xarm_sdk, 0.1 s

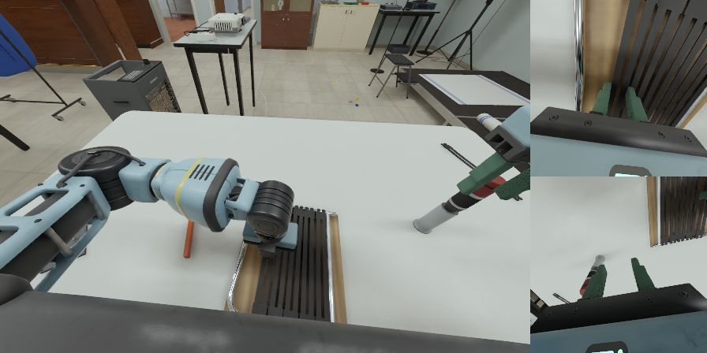R 399 -328 286, 0 1 -100, 9 100 1, 44. L 359 8 37, 0 0 -100, -10 -99 0, 27. Base. Head 5 50. Camera 204 7 509, 64 5 -76, 8 -100 0
right.set_servo_cartesian([398.7, -328.0, 285.6, 179.6, 0.1, 174.6])
right.set_gripper_position(340)
left.set_servo_cartesian([359.0, 8.2, 36.9, 179.9, 0.1, -5.8])
left.set_gripper_position(211)
base.move(0.0, 0.0, 0.0)
head.move(4.9, 49.7)

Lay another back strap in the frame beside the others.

right.set_servo_cartesian([398.7, -328.1, 285.6, 179.7, 0.1, 174.6])
left.set_servo_cartesian([359.1, 7.7, 31.7, 179.9, 0.1, -5.8])
left.set_gripper_position(166)
base.move(0.0, -0.2, 0.0)
